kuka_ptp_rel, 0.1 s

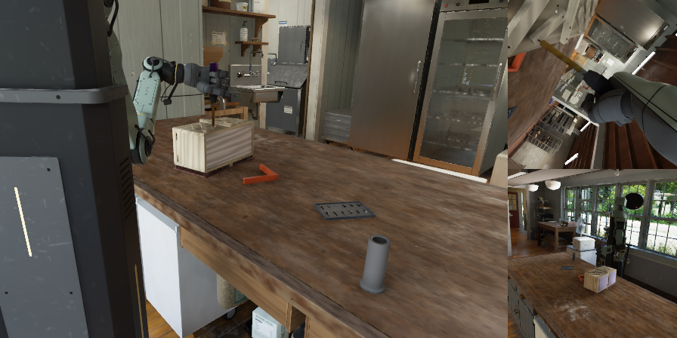R joints 2 24 106 -82 -91 -38, 538 -266 317, -57 -81 -11, 82 -57 -5, 0, tips 44 75 123, 27 48 79, 7 48 78, -13 44 72. Torso joints 576. Base. Camera -622 -312 425, 95 -3 -32, -3 -100 2

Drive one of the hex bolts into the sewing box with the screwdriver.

; hold
